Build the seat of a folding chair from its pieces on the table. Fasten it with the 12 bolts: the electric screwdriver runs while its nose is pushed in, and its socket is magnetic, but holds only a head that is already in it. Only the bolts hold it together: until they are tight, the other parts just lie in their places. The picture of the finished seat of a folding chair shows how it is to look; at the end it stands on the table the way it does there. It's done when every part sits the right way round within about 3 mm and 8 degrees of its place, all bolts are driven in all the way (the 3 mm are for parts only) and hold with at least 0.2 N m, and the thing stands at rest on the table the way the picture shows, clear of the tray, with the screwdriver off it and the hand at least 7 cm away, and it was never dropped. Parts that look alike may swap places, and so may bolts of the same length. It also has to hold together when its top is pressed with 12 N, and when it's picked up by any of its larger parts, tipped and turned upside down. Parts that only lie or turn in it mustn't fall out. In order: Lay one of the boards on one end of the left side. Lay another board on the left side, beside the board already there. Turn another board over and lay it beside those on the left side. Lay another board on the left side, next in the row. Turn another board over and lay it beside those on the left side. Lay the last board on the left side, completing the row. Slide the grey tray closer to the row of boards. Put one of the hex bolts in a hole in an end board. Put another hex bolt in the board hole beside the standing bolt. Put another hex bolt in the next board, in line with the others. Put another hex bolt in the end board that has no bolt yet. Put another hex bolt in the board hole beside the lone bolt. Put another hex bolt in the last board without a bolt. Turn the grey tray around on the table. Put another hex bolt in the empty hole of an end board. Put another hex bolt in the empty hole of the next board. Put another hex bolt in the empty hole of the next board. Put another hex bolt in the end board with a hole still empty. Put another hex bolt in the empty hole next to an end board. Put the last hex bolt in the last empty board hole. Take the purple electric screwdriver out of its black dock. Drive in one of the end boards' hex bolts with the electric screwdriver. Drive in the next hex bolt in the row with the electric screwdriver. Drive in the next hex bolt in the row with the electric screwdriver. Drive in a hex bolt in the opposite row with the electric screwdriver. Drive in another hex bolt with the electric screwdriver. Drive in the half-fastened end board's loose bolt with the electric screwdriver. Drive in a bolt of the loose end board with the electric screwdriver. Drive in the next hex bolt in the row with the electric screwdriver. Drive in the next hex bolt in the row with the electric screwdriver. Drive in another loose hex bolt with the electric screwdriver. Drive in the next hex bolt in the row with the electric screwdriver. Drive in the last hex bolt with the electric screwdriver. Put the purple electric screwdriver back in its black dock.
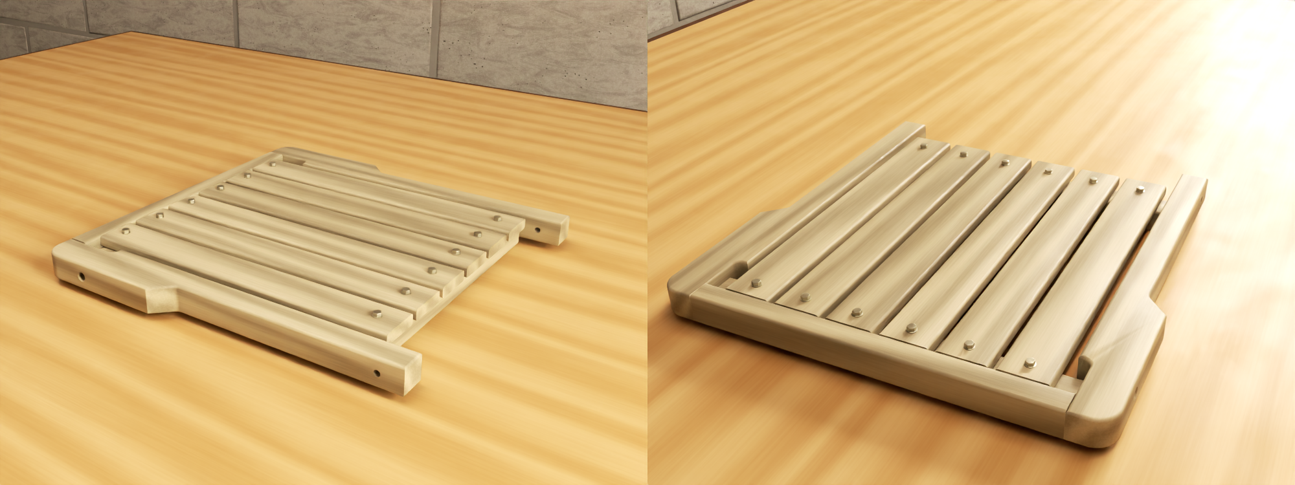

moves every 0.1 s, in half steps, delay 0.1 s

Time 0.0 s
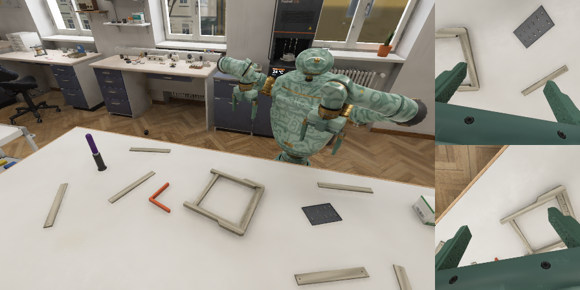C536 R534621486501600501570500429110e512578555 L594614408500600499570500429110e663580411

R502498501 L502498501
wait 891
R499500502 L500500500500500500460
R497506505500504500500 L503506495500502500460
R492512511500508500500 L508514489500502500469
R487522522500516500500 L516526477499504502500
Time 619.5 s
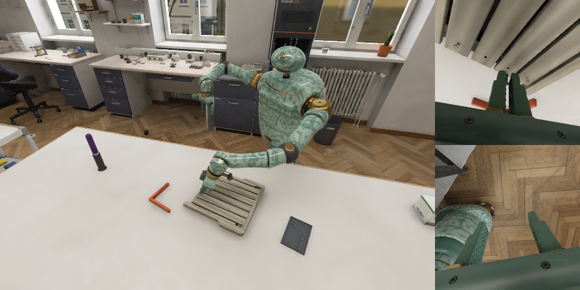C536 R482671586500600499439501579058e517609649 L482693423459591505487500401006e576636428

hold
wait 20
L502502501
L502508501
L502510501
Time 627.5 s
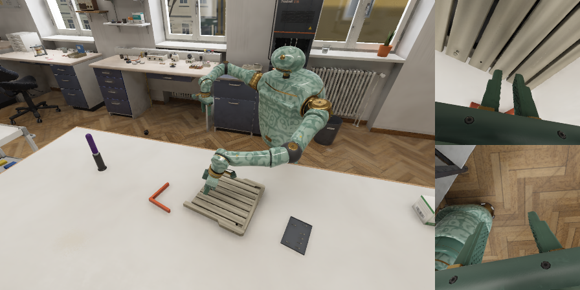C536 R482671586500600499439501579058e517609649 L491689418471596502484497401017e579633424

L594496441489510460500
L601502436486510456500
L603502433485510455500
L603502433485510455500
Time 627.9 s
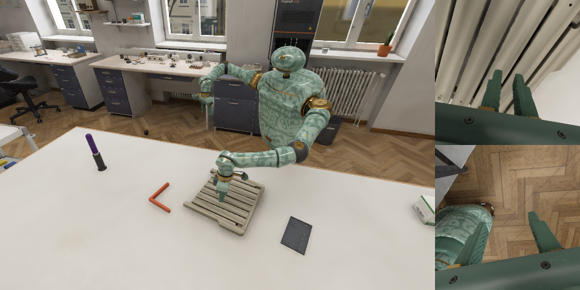C536 R482671586500600499439501579058e517609649 L515689403504600492474493404017e583629420

L602500437486508454500e508484491
L602498442486508454500
L600500443485510455500
L599502442485510455500
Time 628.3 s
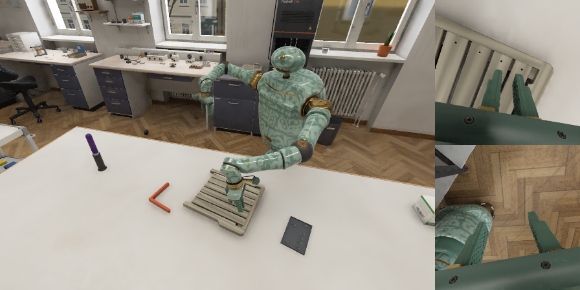C536 R482671586500600499439501579058e517609649 L536689390534592480465492407017e586627418

L601502439485510455500
L599502438486510456500
L599502438486510456500
L596504440485508458500
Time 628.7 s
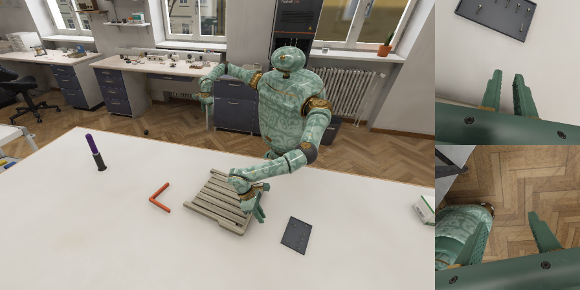C536 R482671586500600499439501579058e517609649 L554689379556577470458495410017e590629416

L589506442487508459500
L577512449488508465500
L559518461489506473500
L543524474492504480500
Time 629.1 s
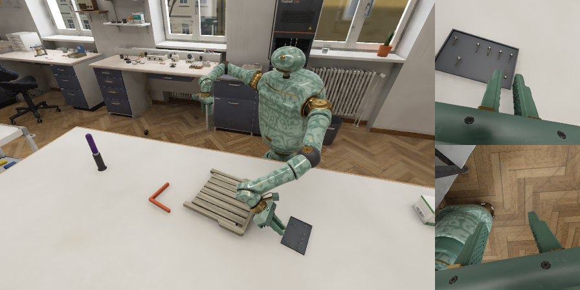C536 R482671586500600499439501579058e518609649 L570692368571558460452498412017e593633415

L526528487496504488500
L512528496
L503520500
L500512500498500499500
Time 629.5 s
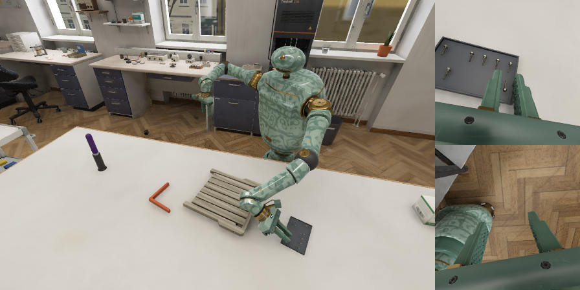C536 R482671586500600499439501579058e518609649 L573698366574553458451500413017e592638417

hold
hold
hold
hold
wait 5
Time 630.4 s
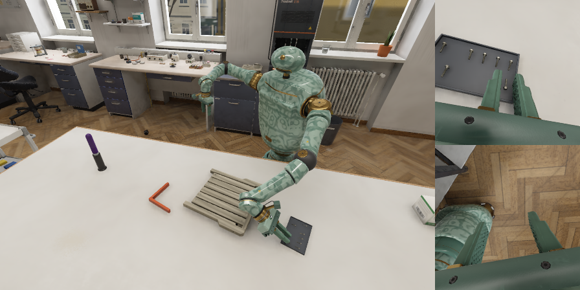C536 R482671586500600499439501579058e517609649 L573698366574553458451500413017e592638418

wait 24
L502500501500500500494
L502504501
L500508500
L500512500500502500500
L500512500
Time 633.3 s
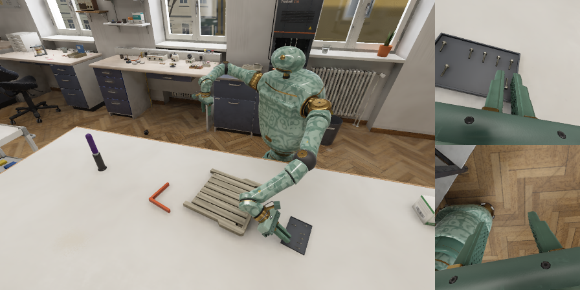C536 R482671586500600499439501579058e517609649 L573700366574553458451500413011e591639418

L500508500
L500504500499502502500
L500502503499508502500
L503502502500514500503
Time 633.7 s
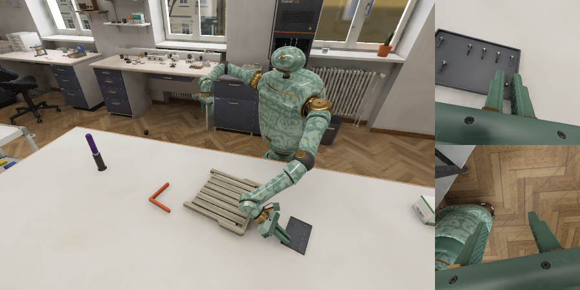C536 R482671586500600499439501579058e517609649 L573701366573553456449499414011e592640418

L505500503502516501500
L505500503502514501496
L502502501500508500500
L500504500
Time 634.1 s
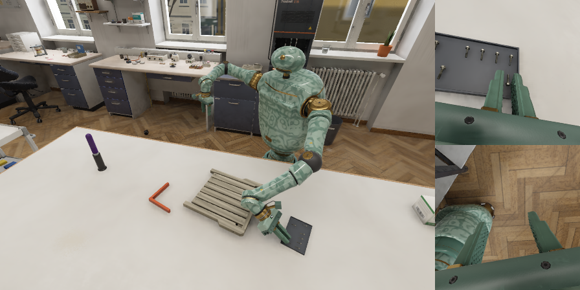C536 R482671586500600499439501579058e517609649 L573702367567553449440499420010e597638415

L500504500
L500504500
hold
L502504501500500500490
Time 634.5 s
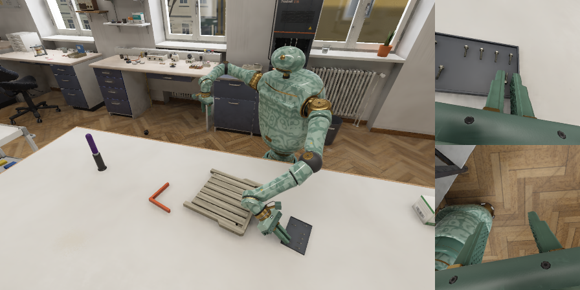C536 R482671586500600499439501579058e517609649 L573702366568553449440499420010e597639416

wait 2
L500504500502500501500
L500502500
L500496500
L500488500
